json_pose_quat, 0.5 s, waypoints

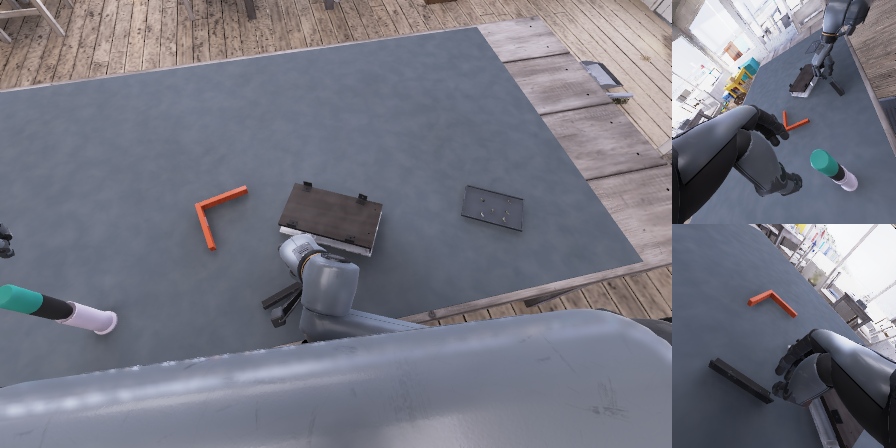R 330 42 69, 1 0 -100, 91 41 1, 10, tips 17 34 124, 25 60 124, 6 60 124, -13 40 66. L 325 476 280, 0 0 -100, -58 82 0, 55, tips 17 -11 123, 27 -82 125, 6 -83 124, -16 -83 121. Base. Camera 112 -7 690, 45 -6 -89, -12 -99 0
{"right": {"position": [0.330, 0.042, 0.069], "rotation": [0.002, 0.545, 0.838, 0.003], "gripper": 0.010, "thumb": [0.017, 0.034, 0.124], "index": [0.025, 0.060, 0.124], "middle": [0.006, 0.060, 0.124], "ring": [-0.013, 0.040, 0.066]}, "left": {"position": [0.325, 0.476, 0.280], "rotation": [0.001, -0.303, 0.953, -0.001], "gripper": 0.055, "thumb": [0.017, -0.011, 0.123], "index": [0.027, -0.082, 0.125], "middle": [0.006, -0.083, 0.124], "ring": [-0.016, -0.083, 0.121]}, "base": [0.000, 0.000, 0.000]}

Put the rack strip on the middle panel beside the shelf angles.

{"right": {"position": [0.295, 0.076, 0.048], "rotation": [0.001, 0.545, 0.839, 0.000], "thumb": [0.017, 0.034, 0.123], "index": [0.025, 0.059, 0.124], "ring": [-0.013, 0.040, 0.067]}, "left": {"position": [0.325, 0.475, 0.280], "rotation": [0.002, -0.303, 0.953, -0.001], "gripper": 0.056, "thumb": [0.016, -0.010, 0.123]}}
